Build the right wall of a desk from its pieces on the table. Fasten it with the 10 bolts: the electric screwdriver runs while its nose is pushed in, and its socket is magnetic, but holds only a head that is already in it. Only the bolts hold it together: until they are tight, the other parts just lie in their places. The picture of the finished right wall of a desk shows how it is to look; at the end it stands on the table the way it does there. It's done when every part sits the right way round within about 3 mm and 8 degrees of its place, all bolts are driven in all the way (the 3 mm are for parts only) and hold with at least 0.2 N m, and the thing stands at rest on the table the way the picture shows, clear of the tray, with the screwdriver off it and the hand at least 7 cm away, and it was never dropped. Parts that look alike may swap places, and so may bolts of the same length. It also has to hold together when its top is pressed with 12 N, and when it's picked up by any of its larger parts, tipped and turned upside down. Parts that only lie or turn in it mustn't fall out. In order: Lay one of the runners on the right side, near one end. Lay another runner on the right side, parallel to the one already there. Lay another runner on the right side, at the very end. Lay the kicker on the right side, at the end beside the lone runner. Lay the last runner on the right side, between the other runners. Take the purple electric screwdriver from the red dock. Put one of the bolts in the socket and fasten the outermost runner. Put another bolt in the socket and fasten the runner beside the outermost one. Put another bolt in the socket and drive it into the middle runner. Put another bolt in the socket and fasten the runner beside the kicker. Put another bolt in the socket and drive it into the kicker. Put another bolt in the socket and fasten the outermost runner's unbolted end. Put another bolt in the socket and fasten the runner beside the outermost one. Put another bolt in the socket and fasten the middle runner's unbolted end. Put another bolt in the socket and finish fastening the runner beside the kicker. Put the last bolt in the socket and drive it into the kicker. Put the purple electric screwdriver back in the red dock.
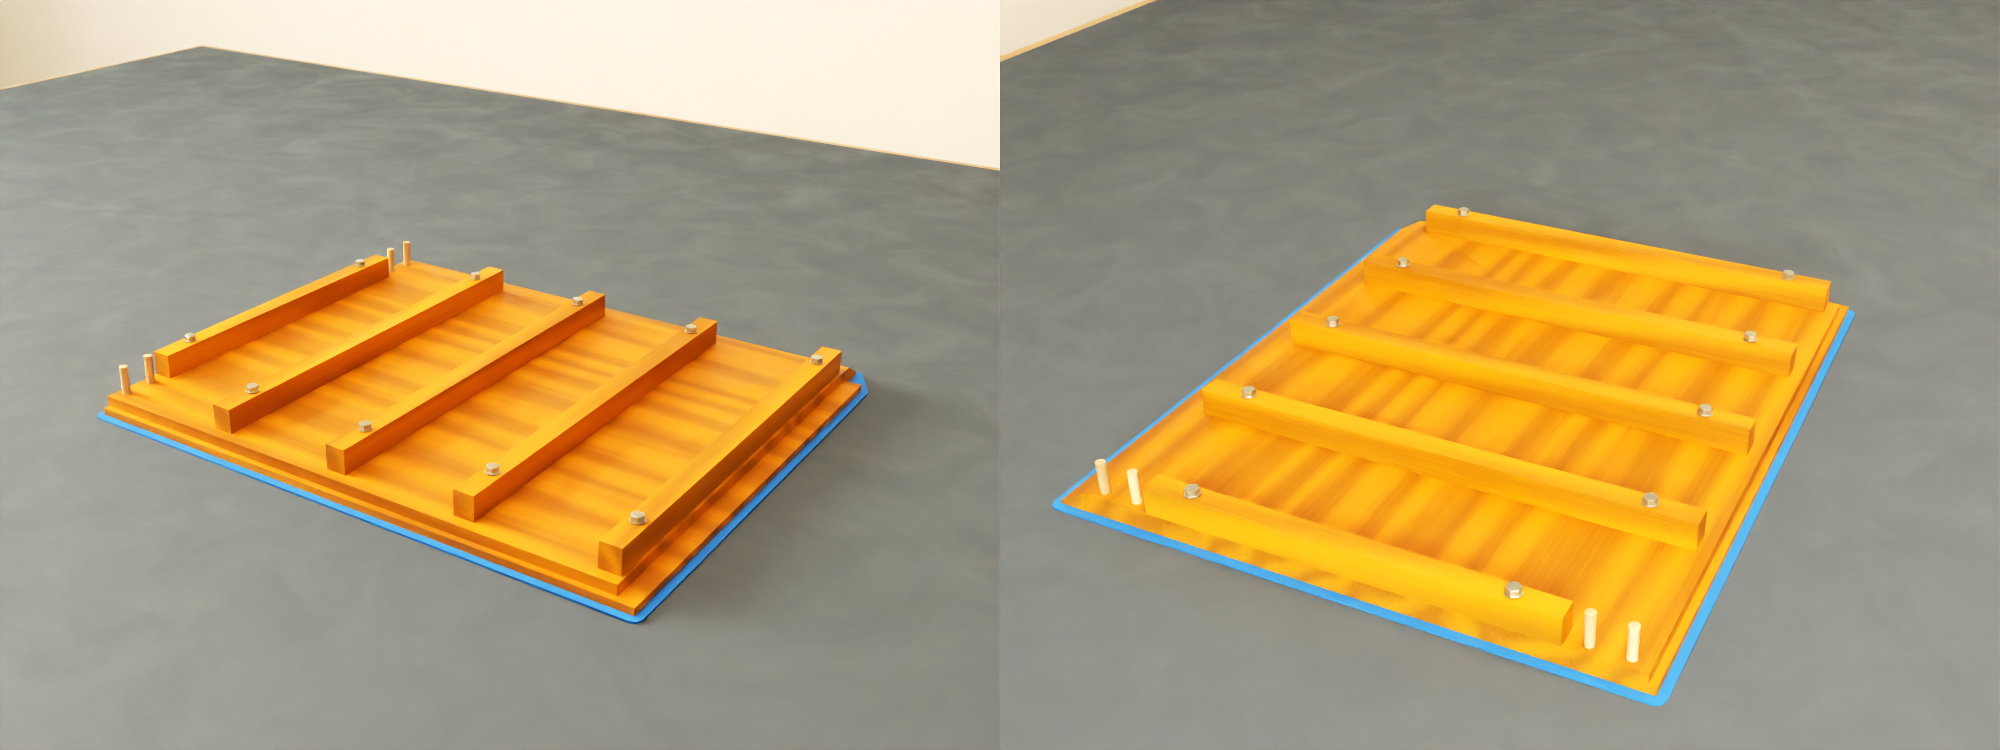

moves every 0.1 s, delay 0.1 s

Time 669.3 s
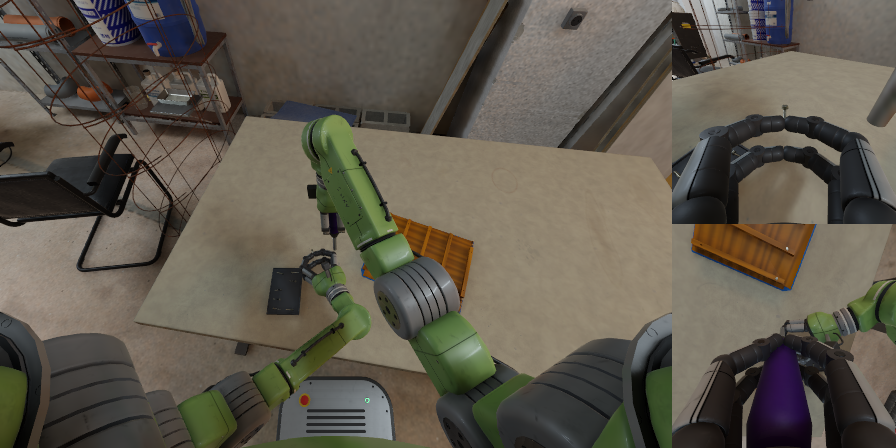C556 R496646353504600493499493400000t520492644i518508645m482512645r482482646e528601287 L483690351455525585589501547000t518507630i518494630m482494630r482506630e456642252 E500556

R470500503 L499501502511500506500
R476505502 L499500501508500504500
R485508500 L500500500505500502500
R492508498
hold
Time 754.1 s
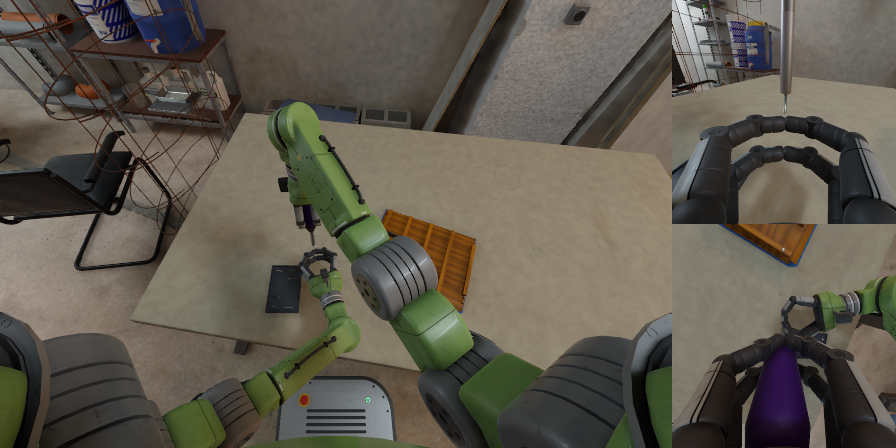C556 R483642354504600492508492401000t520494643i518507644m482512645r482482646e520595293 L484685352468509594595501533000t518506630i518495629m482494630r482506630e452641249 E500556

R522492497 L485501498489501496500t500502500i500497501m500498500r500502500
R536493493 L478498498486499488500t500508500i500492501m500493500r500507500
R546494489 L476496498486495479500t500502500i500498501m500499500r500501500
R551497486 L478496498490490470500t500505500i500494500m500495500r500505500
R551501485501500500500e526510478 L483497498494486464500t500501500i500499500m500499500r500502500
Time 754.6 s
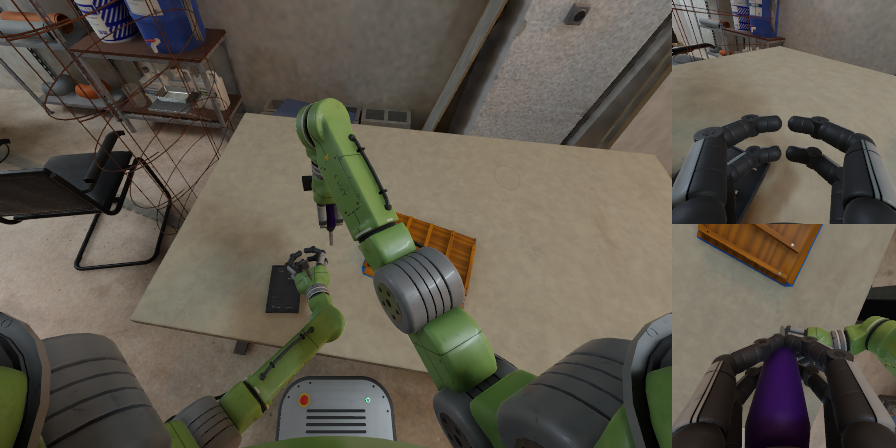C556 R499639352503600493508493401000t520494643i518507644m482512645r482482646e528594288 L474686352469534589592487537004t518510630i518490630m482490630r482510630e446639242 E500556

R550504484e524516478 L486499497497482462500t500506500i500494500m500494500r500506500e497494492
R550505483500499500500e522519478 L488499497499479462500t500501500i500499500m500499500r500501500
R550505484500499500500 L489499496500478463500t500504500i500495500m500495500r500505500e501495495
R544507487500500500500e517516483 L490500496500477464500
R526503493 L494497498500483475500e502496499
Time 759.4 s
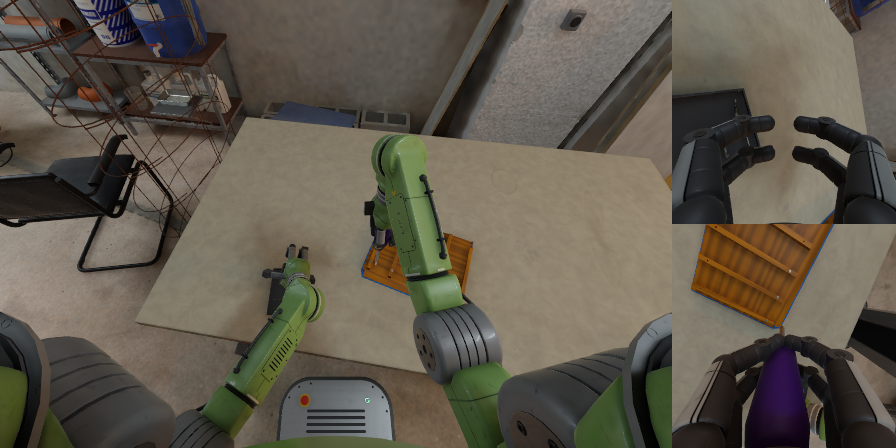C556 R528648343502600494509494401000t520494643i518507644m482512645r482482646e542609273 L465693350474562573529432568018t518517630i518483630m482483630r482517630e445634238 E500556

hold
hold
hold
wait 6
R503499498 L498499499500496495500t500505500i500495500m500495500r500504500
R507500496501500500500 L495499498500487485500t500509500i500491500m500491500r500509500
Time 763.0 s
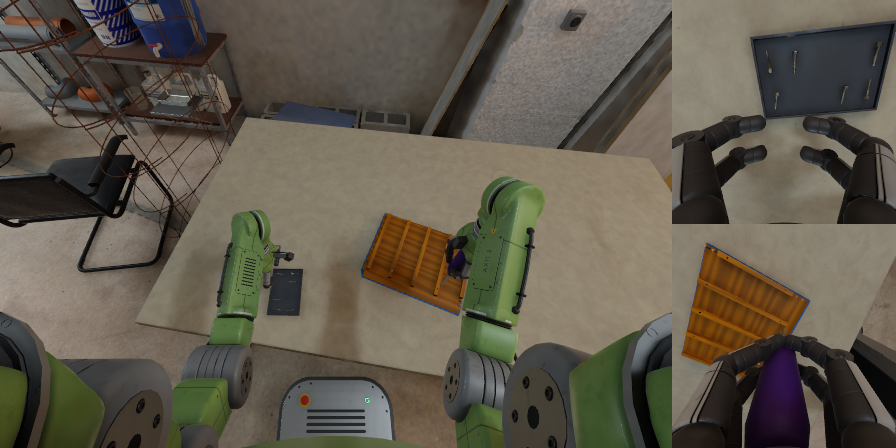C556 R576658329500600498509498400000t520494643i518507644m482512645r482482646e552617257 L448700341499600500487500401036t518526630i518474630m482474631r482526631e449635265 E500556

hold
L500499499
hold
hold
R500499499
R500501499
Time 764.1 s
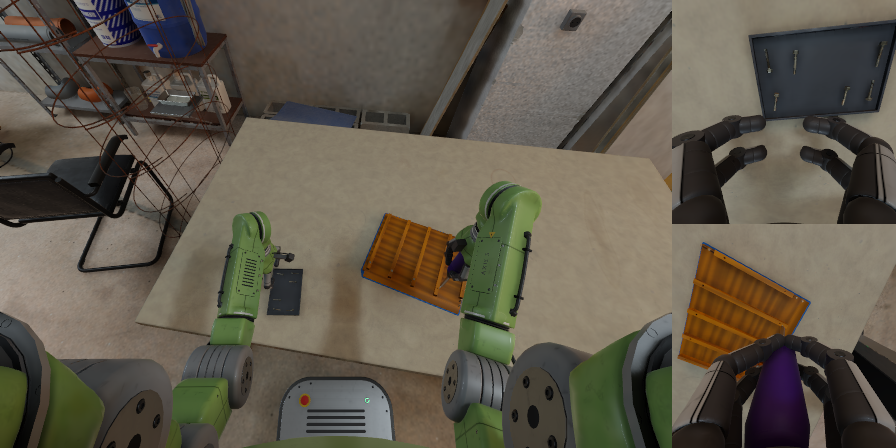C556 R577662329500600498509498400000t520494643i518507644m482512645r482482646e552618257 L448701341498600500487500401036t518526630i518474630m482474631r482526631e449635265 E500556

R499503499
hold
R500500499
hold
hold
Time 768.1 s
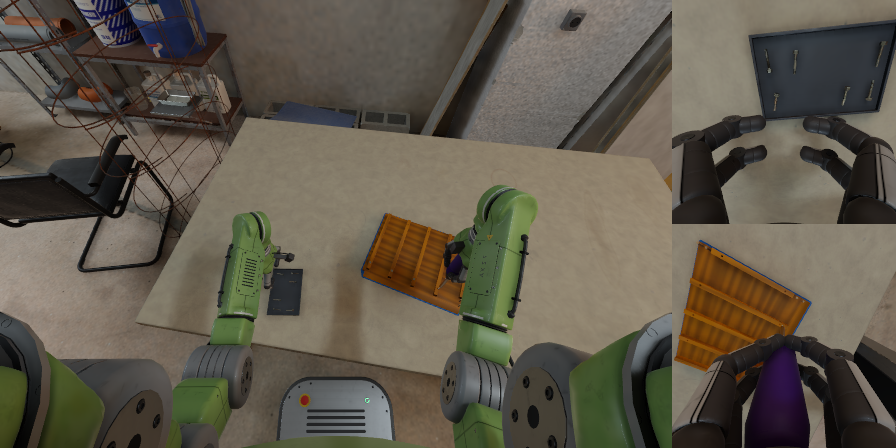C556 R576664329500600498509498400000t520494643i518507644m482512645r482482646e552620257 L448701341498600500487500401036t518526630i518474630m482474631r482526631e449635265 E500556

R498502499
R499503500
R499502499
R500501499
hold
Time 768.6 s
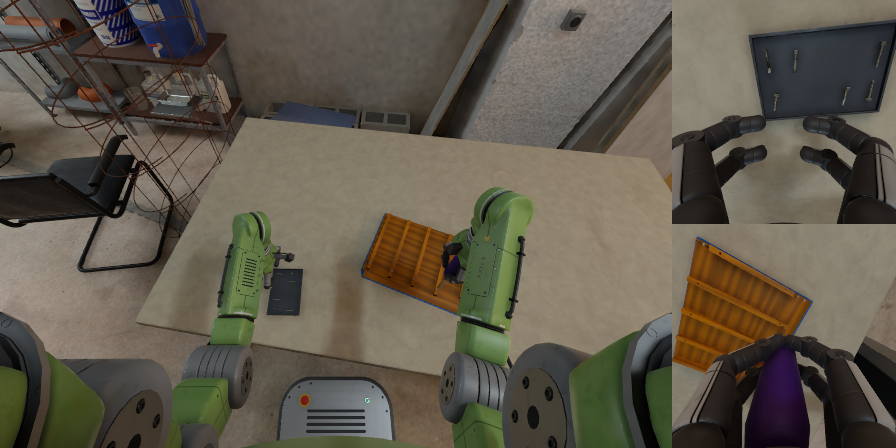C556 R576665329500600498509498400000t520494643i518507644m482512645r482482646e552621257 L448701341498600500487500401036t518526630i518474630m482474631r482526631e449635265 E500556

R500500499
R499500499
hold
hold
hold
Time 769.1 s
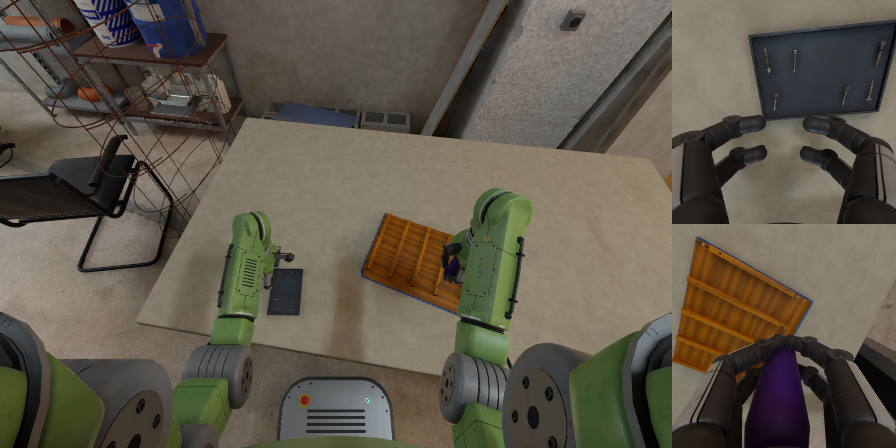C556 R576666329500600498509498400000t520494643i518507644m482512645r482482646e552621257 L448701341498600500487500401036t518526630i518474630m482474631r482526631e449635265 E500556

hold
hold
hold
hold
hold
hold
hold
hold
hold
hold
hold
R500500499
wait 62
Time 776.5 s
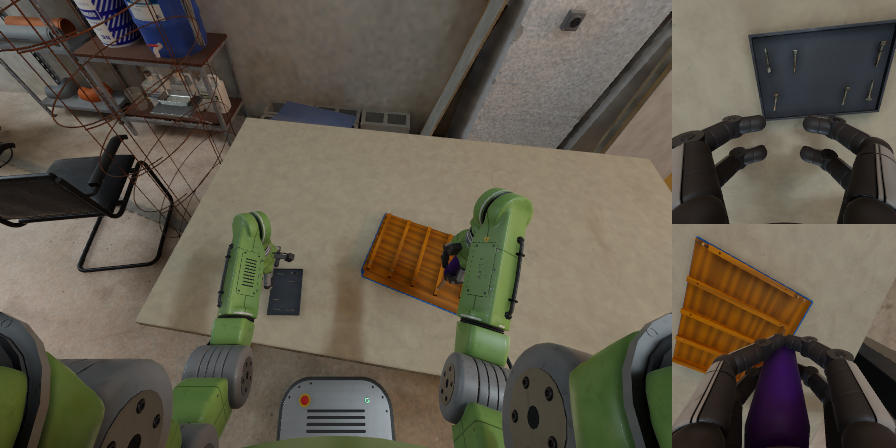C556 R576666329500600498509498400000t520494643i518507644m482512645r482482646e552621257 L448701342498600500487500401036t518526630i518474630m482474631r482526631e449635265 E500556

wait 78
R500499499
R500496500
R500494501
R501494503
R502496503
hold
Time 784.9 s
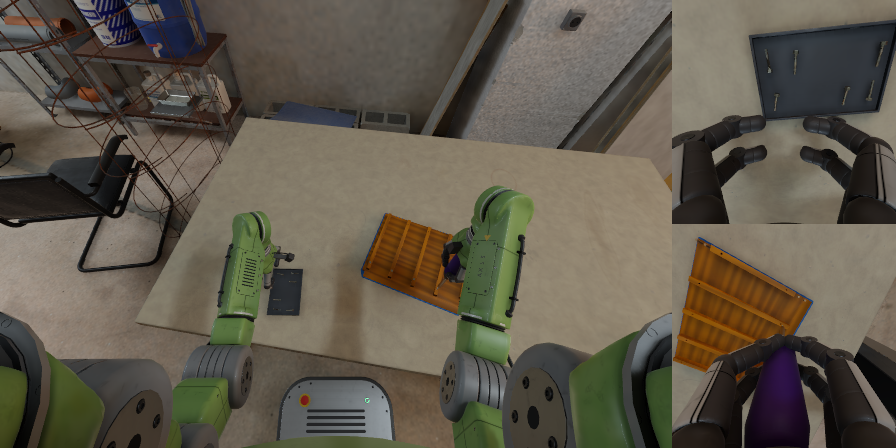C556 R576665330500600498509498400000t520494643i518507644m482512645r482482646e552620258 L448701341498600500487500401036t518526630i518474630m482474631r482526631e449635265 E500556

R501499500
R500500500
R500501499
R499502499
R499502499
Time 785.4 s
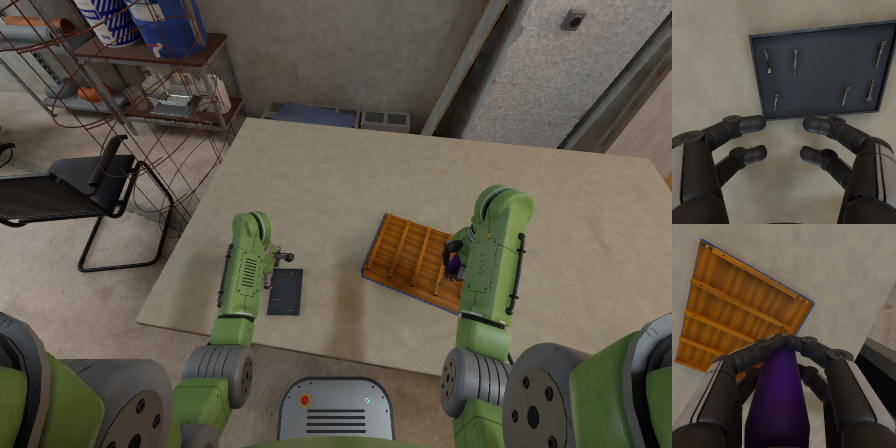C556 R577665330500600498509498400000t520494643i518507644m482512645r482482646e552621258 L448701341498600500487500401036t518526630i518474630m482474631r482526631e449635265 E500556

R499502499
R500502499
hold
R500500499
hold
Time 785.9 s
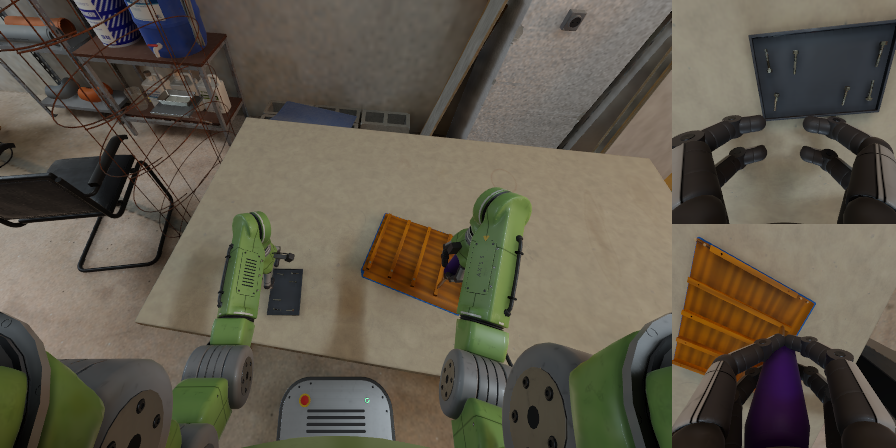C556 R577667330500600498509498400000t520494643i518507644m482512645r482482646e552622258 L448701341498600500487500401036t518526630i518474630m482474631r482526631e449635265 E500556

R499500499
R499500499
R500500499
R500500499
hold
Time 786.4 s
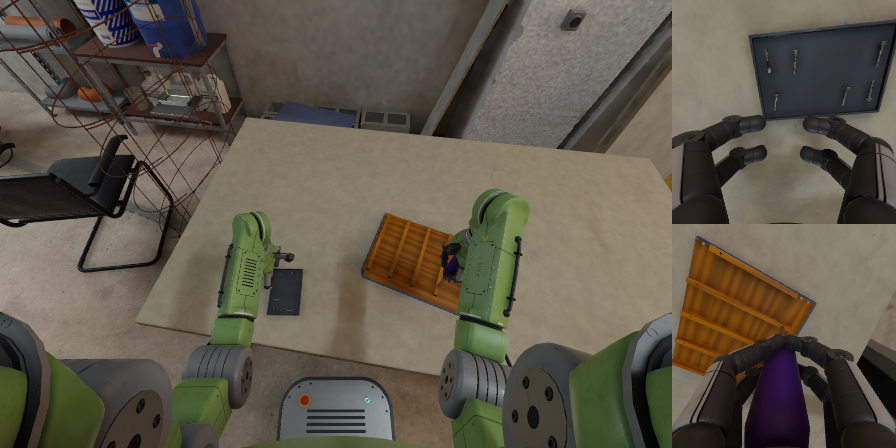C556 R577668330500600498509498400000t520494643i518507644m482512645r482482646e552622258 L448701341498600500487500401036t518526630i518474630m482474631r482526631e449635265 E500556

R499500499
R499500499
R500500499
R500499499
hold
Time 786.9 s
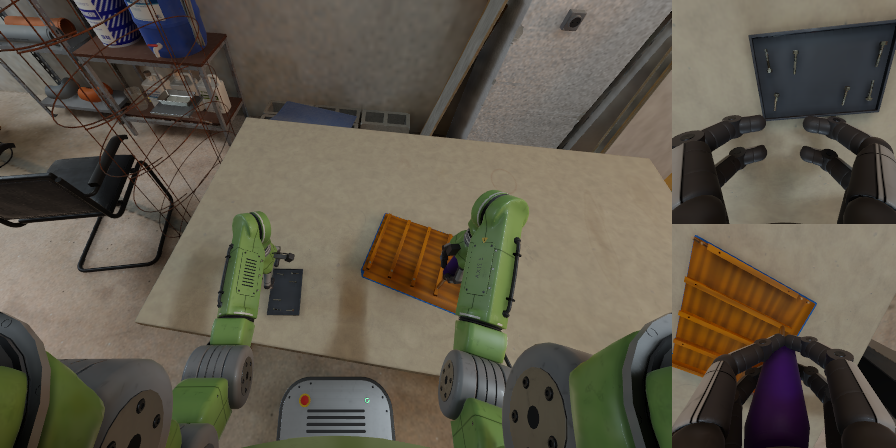C556 R577669330500600498509498400000t520494643i518507644m482512645r482482646e552622258 L448701341498600500487500401036t518526630i518474630m482474631r482526631e449635265 E500556

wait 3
Re501509502
Le500499501
hold
R500499499
hold
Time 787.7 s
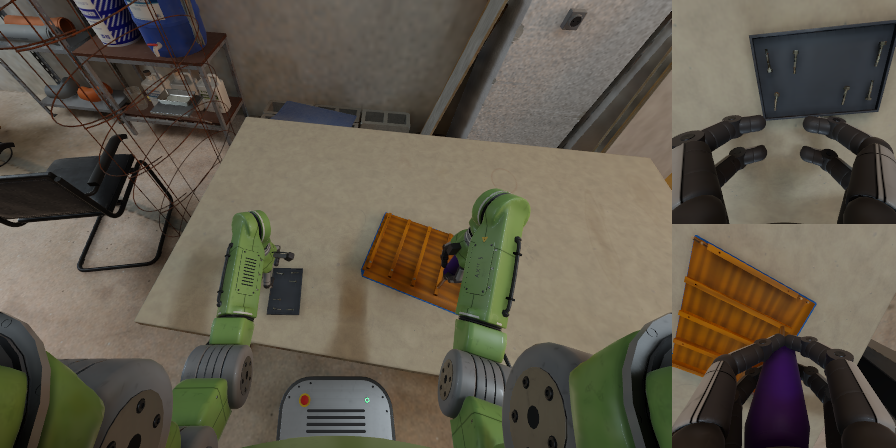C556 R577669331500600498509498400000t520494643i518507644m482512645r482482646e552623258 L448700342498600500487500401036t518526630i518474630m482474631r482526631e449634265 E500556

R499500499
hold
hold
hold
R500499499
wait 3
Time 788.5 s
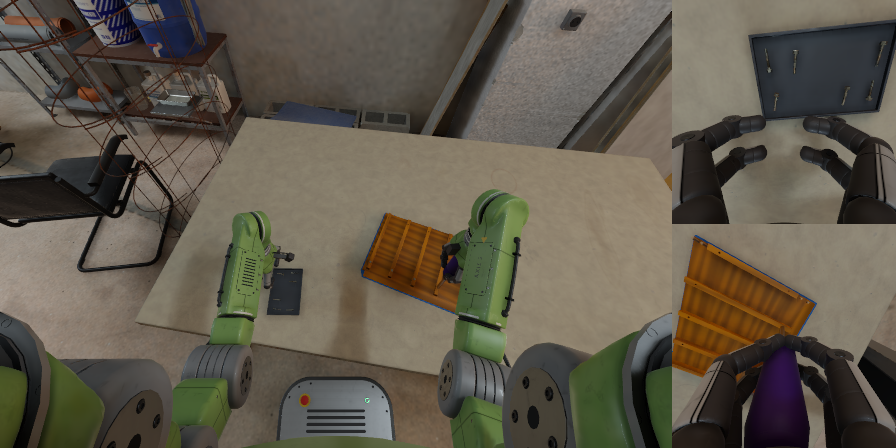C556 R577669330500600498509498400000t520495643i518507644m482512645r482482646e552624258 L448701341498600500487500401036t518526630i518474630m482474631r482526631e449634265 E500556

hold
hold
hold
hold
Re500505501
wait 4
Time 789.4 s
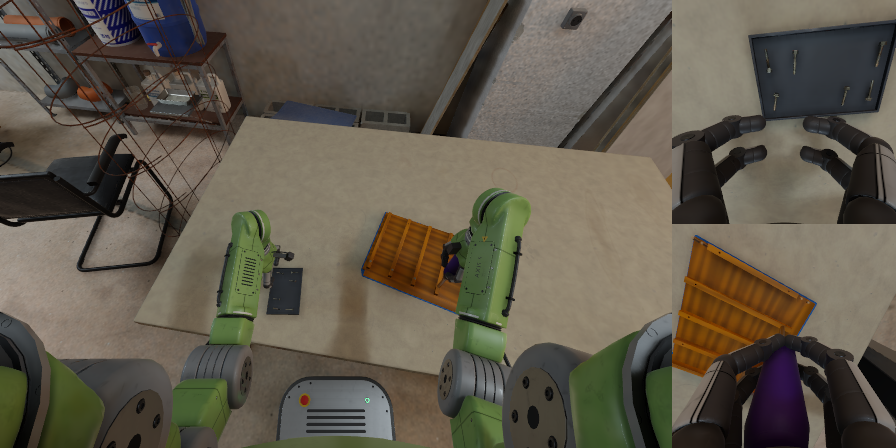C556 R577668330500600498509498400000t520495643i518507644m482512645r482482646e552624259 L448700341498600500487500401036t518526630i518474630m482474631r482526631e449634265 E500556

hold
hold
hold
hold
hold
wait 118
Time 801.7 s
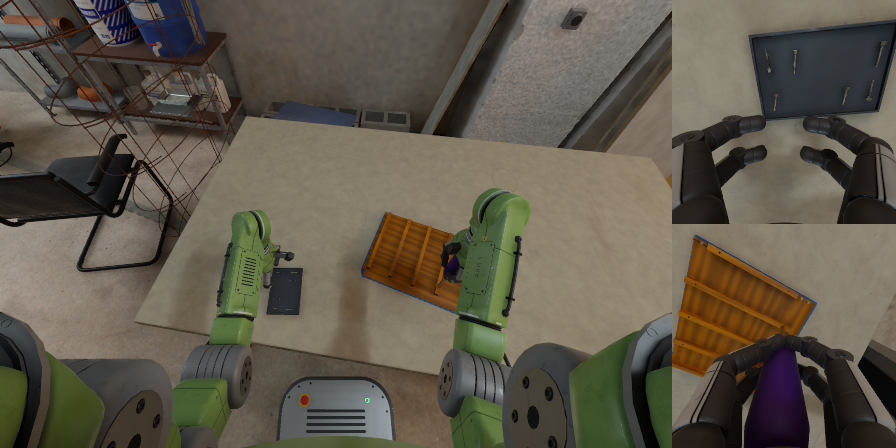C556 R577668330500600498509498400000t520495643i518507644m482512645r482482646e552624259 L448700341498600500487500401036t518526630i518474630m482474631r482526631e449634265 E500556

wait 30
R500500499
R500502499
R500503499
R500503499
hold
R500503499
hold
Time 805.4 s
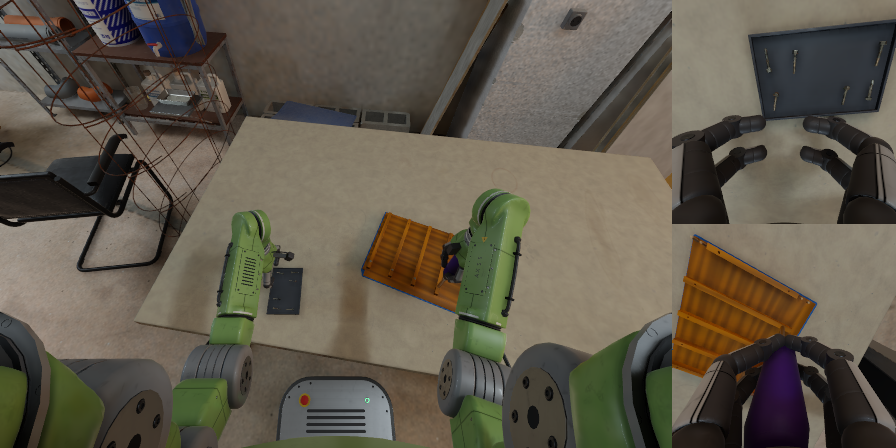C556 R577668331500600498509498400000t520495643i518507644m482512645r482482646e553624259 L448700342499600500487500401036t518526630i518474630m482474631r482526631e449634265 E500556

R500503499
hold
R500503499
hold
R500503499
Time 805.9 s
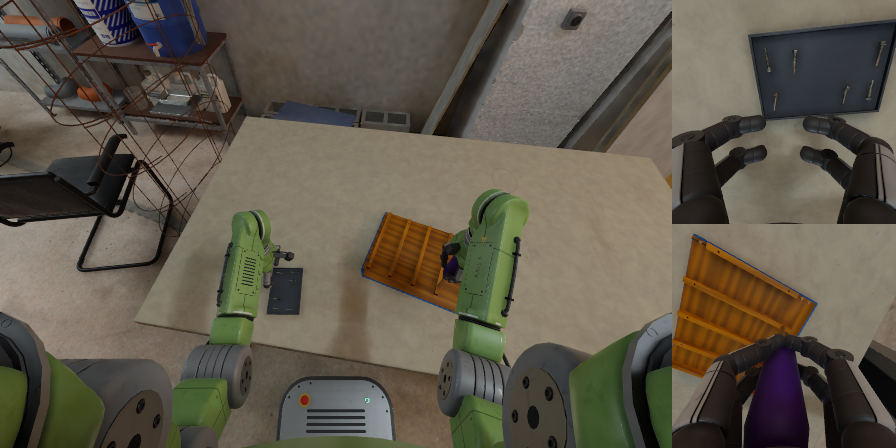C556 R577669331500600498509498400000t520495643i518507644m482512645r482482646e553624259 L448700342499600500487500401036t518526630i518474630m482474631r482526631e449634265 E500556

hold
R500504499
hold
hold
hold
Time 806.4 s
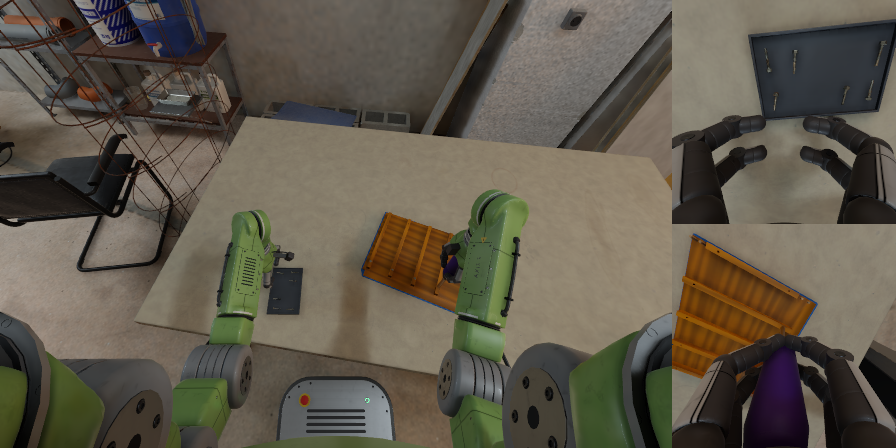C556 R577669331500600498509498400000t520495643i518507644m482512645r482482646e553624259 L448700342499600500487500401036t518526630i518474630m482474631r482526631e450634265 E500556

hold
hold
R500503498
R500504498
hold
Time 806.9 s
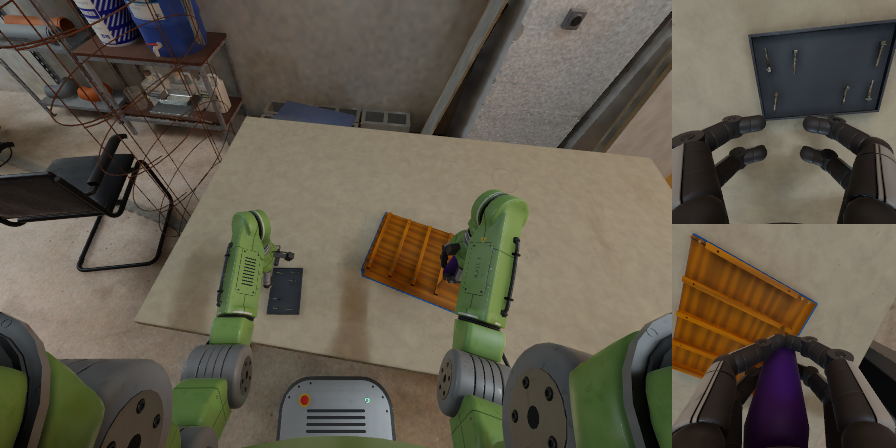C556 R577669331500600498509498400000t520495643i518507644m482512645r482482646e553624259 L448700342499600500487500401036t518526630i518474630m482474631r482526631e449634265 E500556

R500503499
hold
hold
R500504499
hold
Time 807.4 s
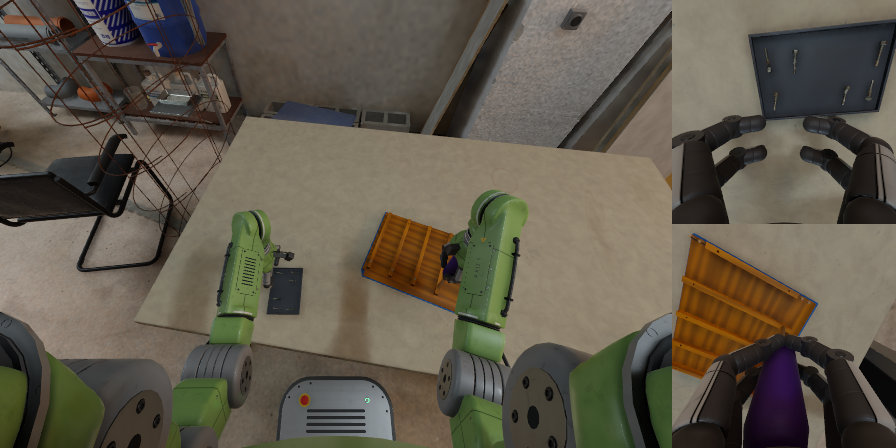C556 R577669331500600498509498400000t520495643i518507644m482512645r482482646e553624259 L448700342499600500487500401036t518526630i518474630m482474631r482526631e449634265 E500556

hold
R500503498
hold
hold
R500504499
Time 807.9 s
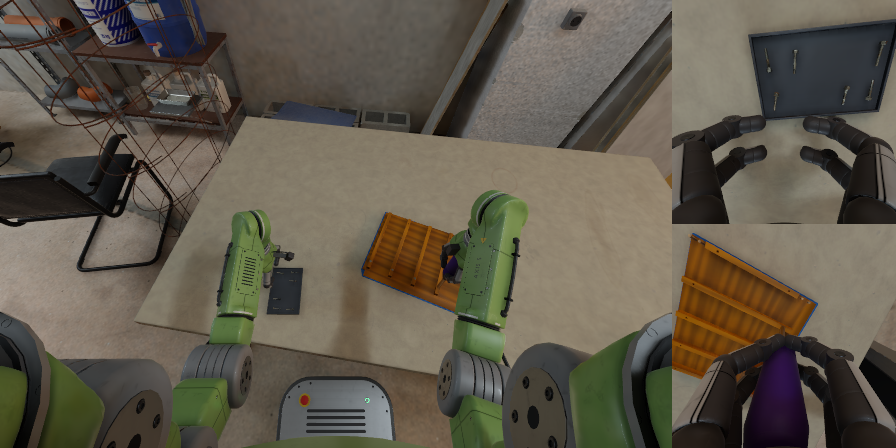C556 R577669331500600498509498400000t520495643i518507644m482512645r482482646e553625259 L448700342499600500487500401036t518526630i518474630m482474631r482526631e449634265 E500556

hold
hold
hold
hold
hold
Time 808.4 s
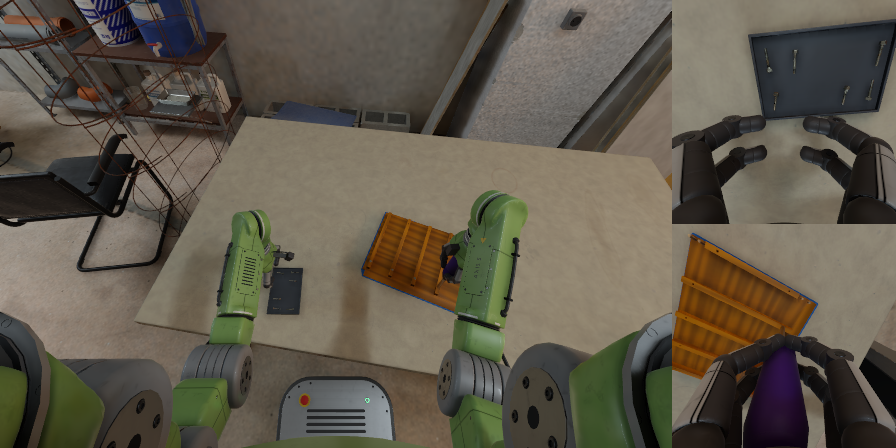C556 R577670331500600498509498400000t520495643i518507644m482512645r482482646e553625259 L448700342499600500487500401036t518526630i518474630m482474631r482526631e450634265 E500556

hold
R500504498
hold
hold
R500503499
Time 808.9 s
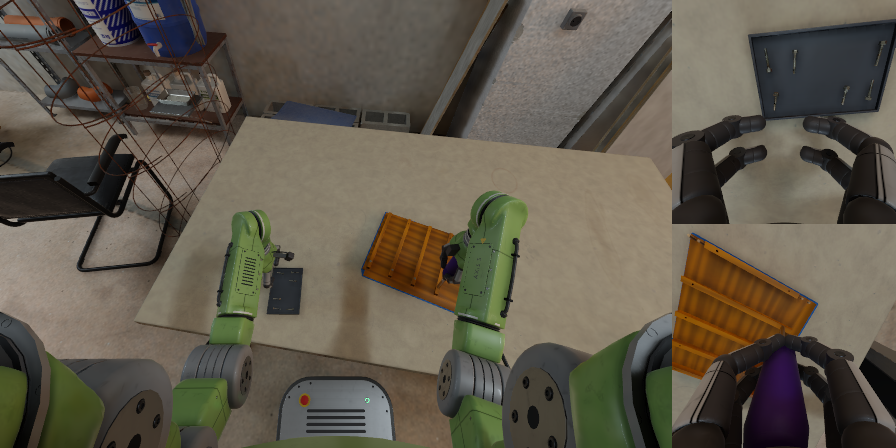C556 R577670331500600498509498400000t520495643i518507644m482512645r482482646e553625259 L448700342499600500487500401036t518526630i518474630m482474631r482526631e450634265 E500556

hold
hold
hold
R500504498
hold
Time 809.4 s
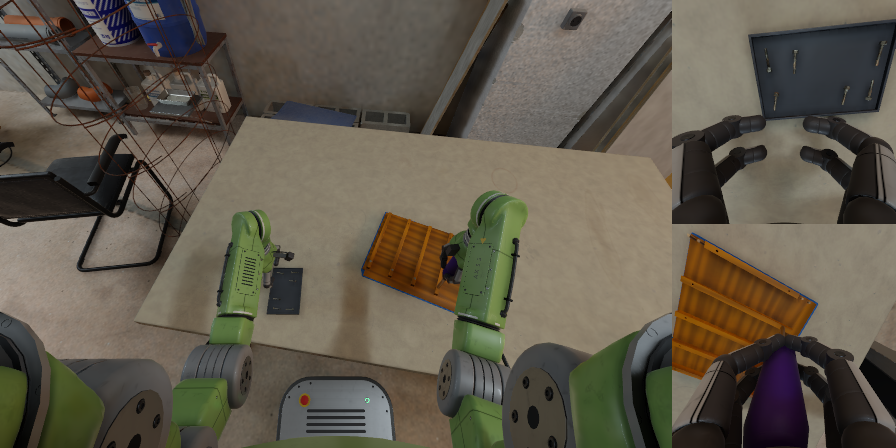C556 R577670331500600498509498400000t520495643i518507644m482512645r482482646e553625259 L448700342499600500487500401036t518526630i518474630m482474631r482526631e449634265 E500556

R500503499
R500503499
hold
hold
R500504499
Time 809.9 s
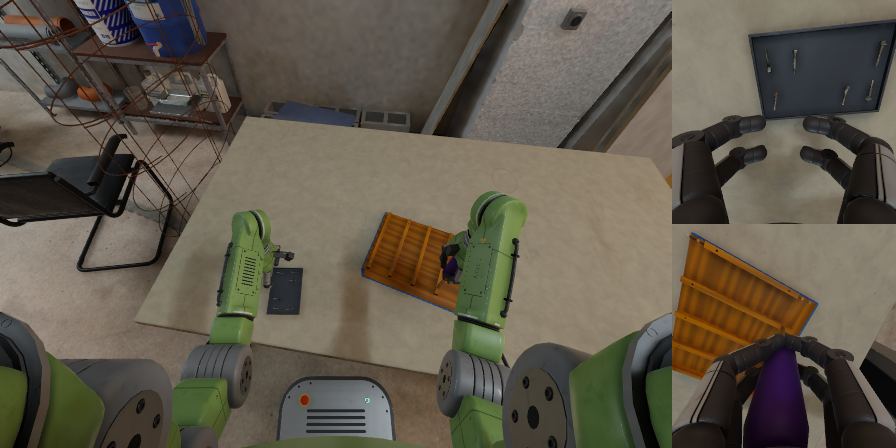C556 R577670331500600498509498400000t520495643i518507644m482512645r482482646e553625259 L448700342499600500487500401036t518526630i518474630m482474631r482526631e449634265 E500556

hold
R500503498
hold
hold
R500504499
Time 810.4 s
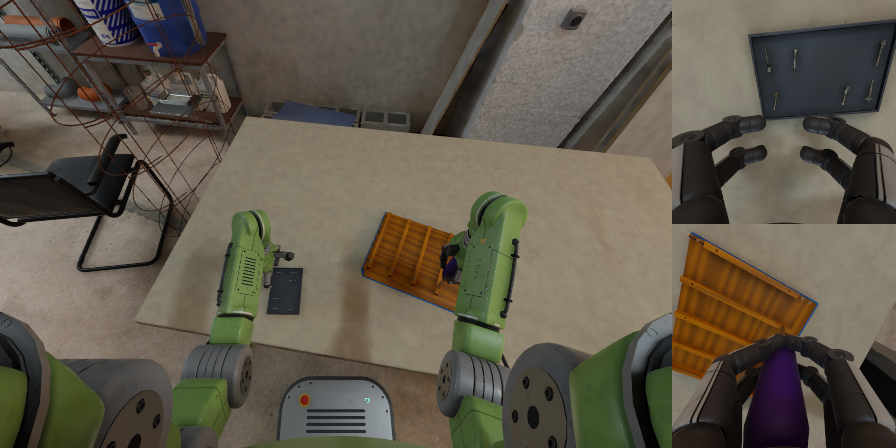C556 R577670331500600499509499400000t520495643i518507644m482512645r482482646e552625259 L448700342499600500487500401036t518526630i518474630m482474631r482526631e450634265 E500556

hold
hold
hold
hold
hold
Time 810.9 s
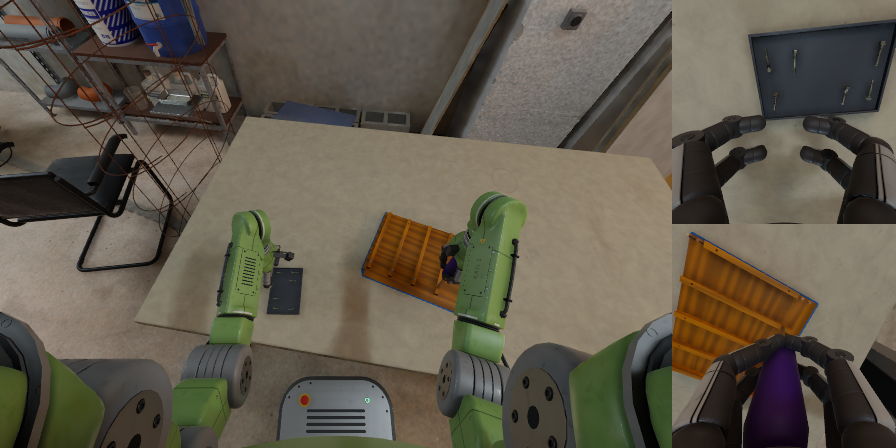C556 R577670331500600499509498400000t520495643i518507644m482512645r482482646e553625259 L448700342499600500487500401036t518526630i518474630m482474631r482526631e450634265 E500556

hold
hold
hold
hold
hold
Re500508500
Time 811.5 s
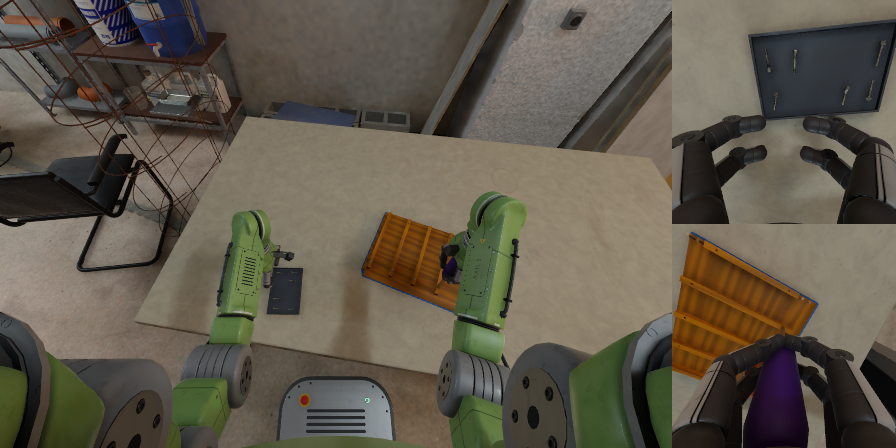C556 R577670331500600499509499400000t520495643i518507644m482512645r482482646e553625259 L448700342499600500487500401036t518526630i518474630m482474631r482526631e450634265 E500556

Le500497500
hold
hold
hold
hold
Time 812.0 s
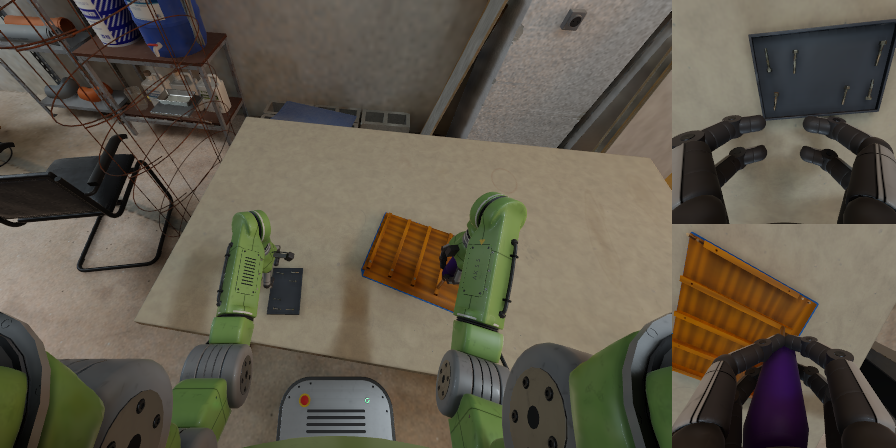C556 R577671331500600499509498400000t520495643i518507644m482512645r482482646e553626259 L448700342498600500487500401036t518526630i518474630m482474631r482526631e449633265 E500556

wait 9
R500499498
R500493498
R500488498
R500484499
R500486499
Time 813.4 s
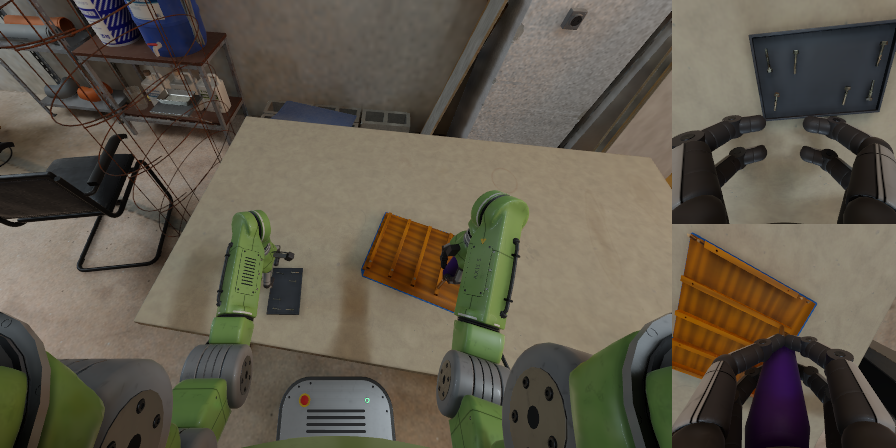C556 R576669330500600498509498400000t520495643i518507644m482512645r482481646e552625258 L448700341498600500487500401036t518526630i518474630m482474631r482526631e449633265 E500556

hold
R500498498
R500498499
hold
hold
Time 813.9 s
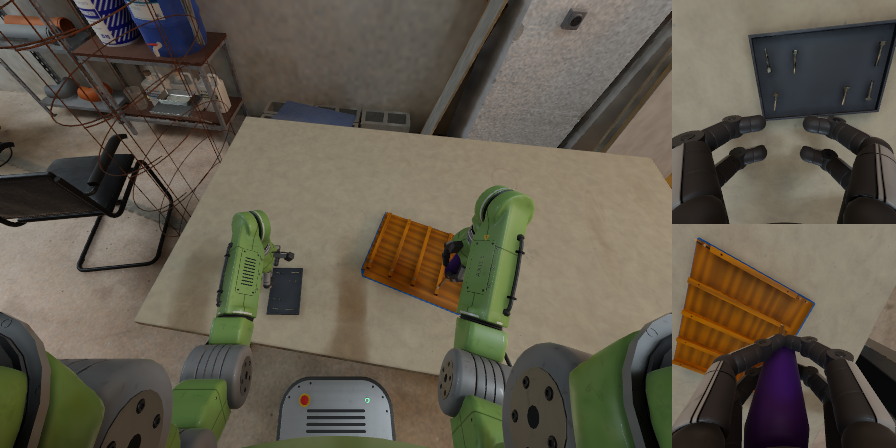C556 R577666330500600498509498400000t520495643i518507644m482512645r482481646e552623259 L448700341498600500487500401036t518526630i518474630m482474631r482526631e449633265 E500556

hold
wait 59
L500500499500501500500t500498500i500501500m500501500r500499500
L500502500500504500500t500496499i500505498m500505498r500495498
L501503500500505500500t500495499i500506498m500506498r500494498
L501504500501506500500
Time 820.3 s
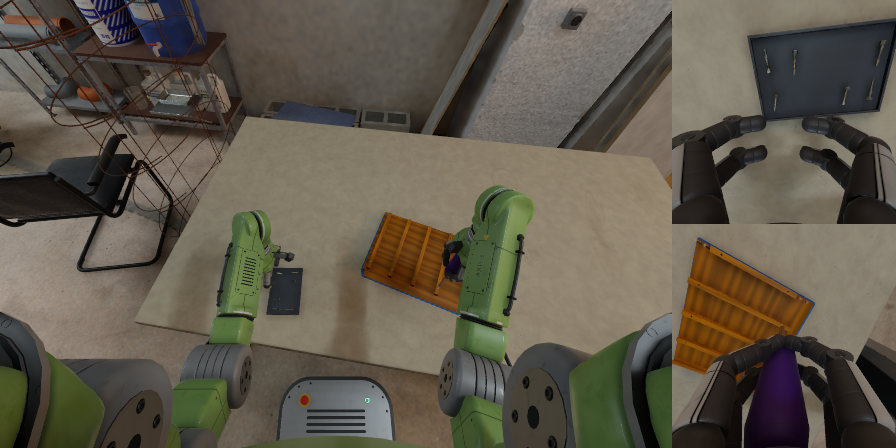C556 R577666330500600498509498400000t520495643i518507644m482512645r482481646e552623259 L448700341498600500484500401033t518524630i518475630m482475630r482525630e449633265 E500556

L501506500501506500500t500501501i500499501m500499501r500502501
L501508500500506500500i500497502m500497502r500503502
L500509500500504500500
L499509499
L499508499t500501500
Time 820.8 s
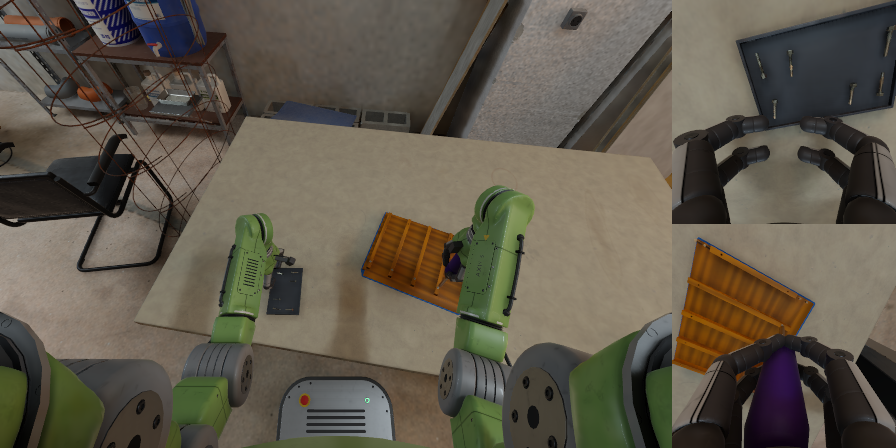C556 R577666330500600498509498400000t520495643i518507644m482512645r482481646e552623259 L448704342498600500475500403030t518523630i518477630m482477630r482523630e449634265 E500556

L500506499
L500504499
L500503498
hold
hold
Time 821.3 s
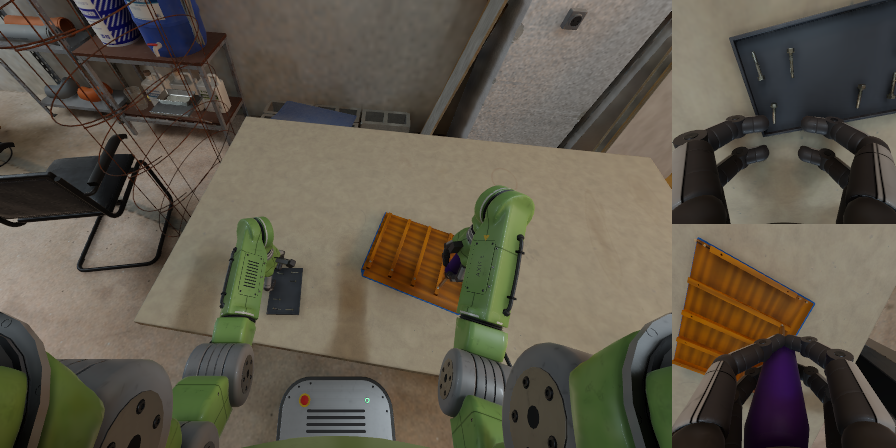C556 R577666330500600498509498400000t520495643i518507644m482512645r482481646e552623259 L448707342499600501475501403030t518524630i518477629m482476631r482524631e449635266 E500556

Lt500494500i500504501m500506500r500494500
Lt500489500i500510501m500511500r500489500
Lt500498500i500502501m500503499r500497499
Lt500498498i500503499m500504497r500496497
L499500499t500499499i500503499m500504498r500496498
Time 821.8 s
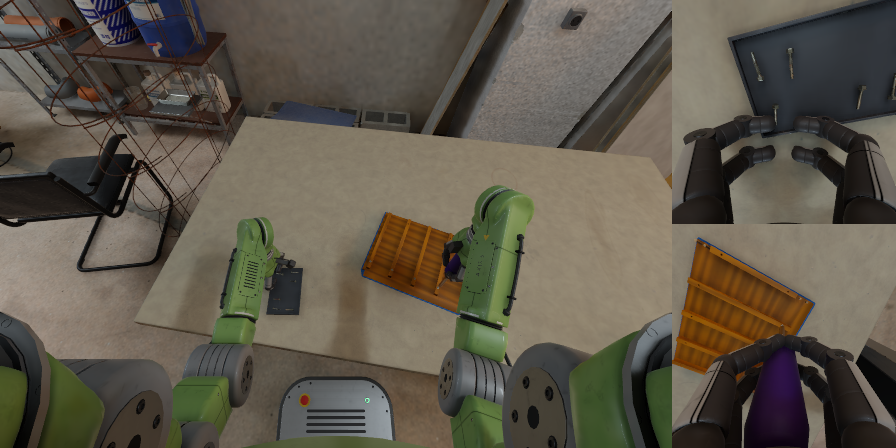C556 R577666330500600498509498400000t520495643i518507644m482512645r482481646e552623259 L448707342499600501475500403018t518518630i518484629m482483630r482517630e449635265 E500556

Lt500497499
hold
Lt500497500i500502500m500503500r500497500
Li500502500
Lt500497500i500502500
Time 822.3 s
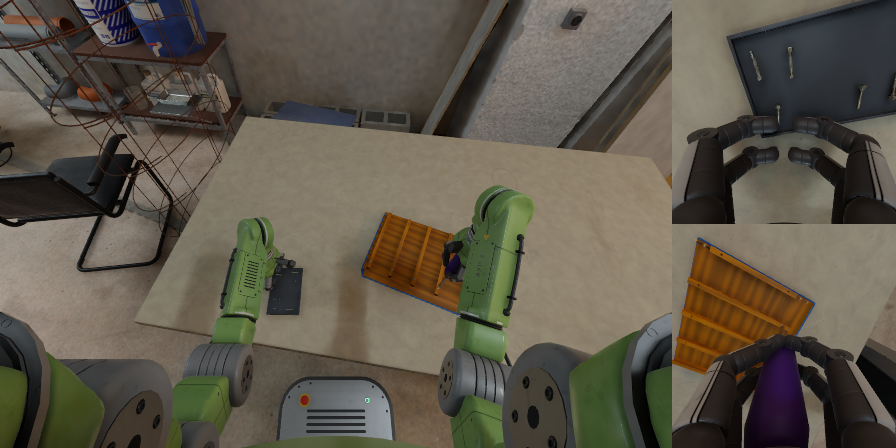C556 R577666330500600498509498400000t520495643i518507644m482512645r482481646e552623259 L448707342498600501475500403011t518514629i518487628m482488629r482512629e449635265 E500556

L500500499t500497500i500503500m500502500r500498500
L500501499m500503499r500497499
L500502499t500501501i500498502m500498502r500502502
Li500497503
L499502498i500496503
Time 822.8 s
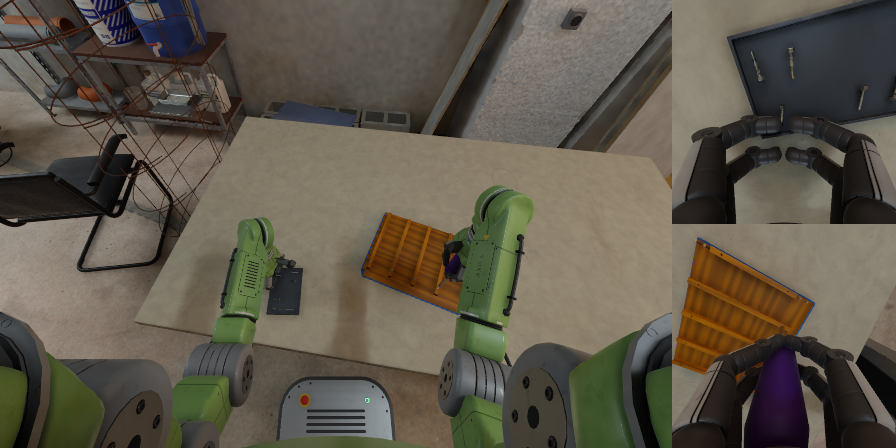C556 R577666330500600498509498400000t520495643i518507644m482512645r482481646e552623259 L448708342498600501475500403005t518511629i518490628m482489629r482510629e449635266 E500556

Lt500502502i500496504
Lt500496501i500502502m500505500r500495500
Li500503502m500505500r500495500
Lt500495501i500504501m500505500r500495500
Lt500496500i500504500m500505500r500495500
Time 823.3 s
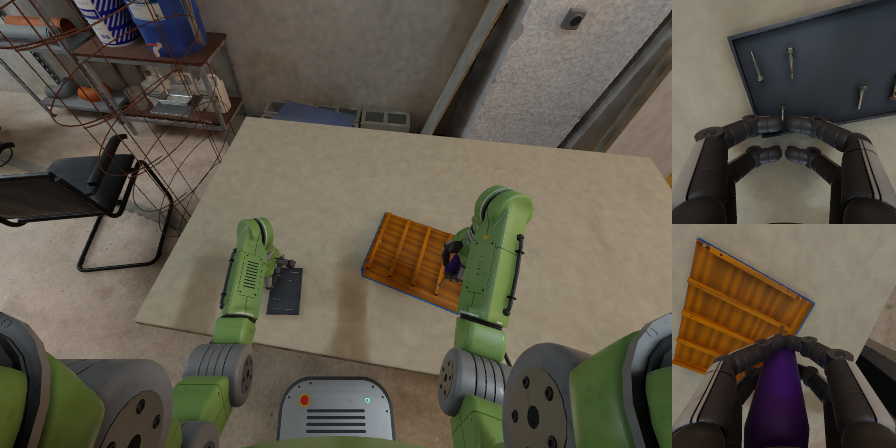C556 R577666330500600498509498400000t520495643i518507644m482512645r482481646e552623259 L448707342499600501475501403001t518508630i518492630m482491631r482509631e449635266 E500556

Lt500497500i500504500
L500503498t500501500i500501500m500502499r500498499
Lt500499499i500504498m500504497r500496497
Lt500499498i500504497m500505496r500495496e500514499
Lt500497499i500505498
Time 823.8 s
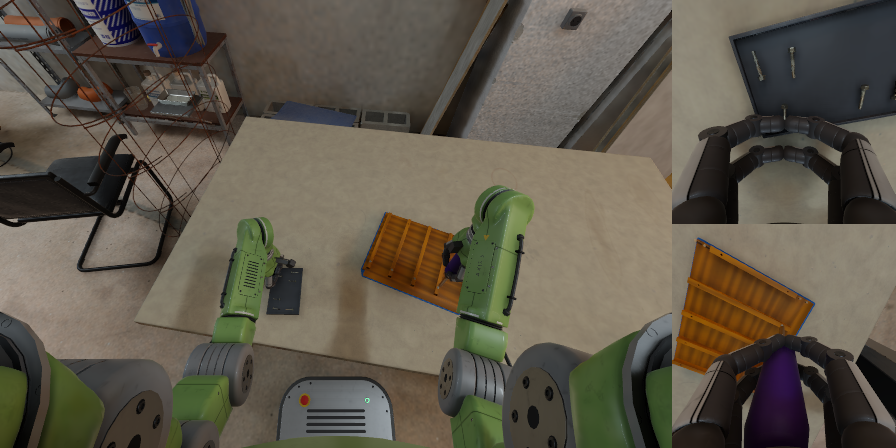C556 R577665330500600498509498400000t520495643i518507644m482512645r482481646e552623259 L448707343499600501475501403000t518507630i518493630m482494630r482506631e449635266 E500556

Lm500505497r500495497
Lt500497499
hold
hold
hold
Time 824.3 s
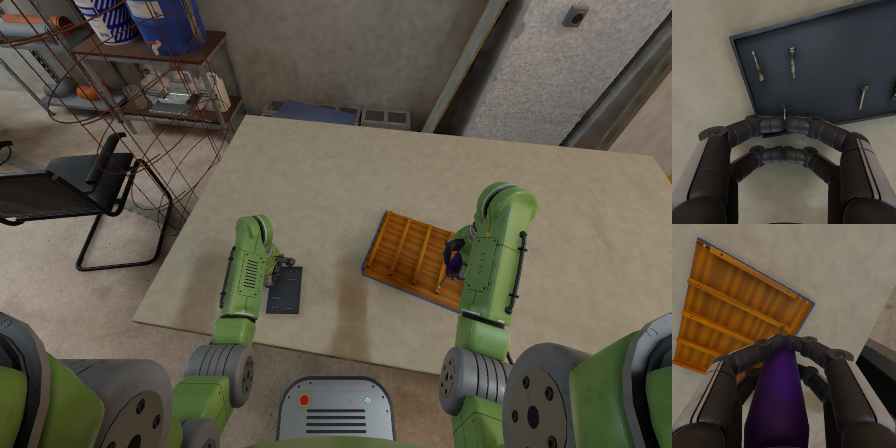C556 R577663330500600498509498400000t520495643i518507644m482512645r482481646e552622259 L448705342499600501475501403000t518507630i518493630m482494630r482506630e449636265 E500556

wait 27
R499492500 L499498498
R499485500 L499492498
R499485500 L499484500500503500500
L500479500500507500500
L500478500500512500500
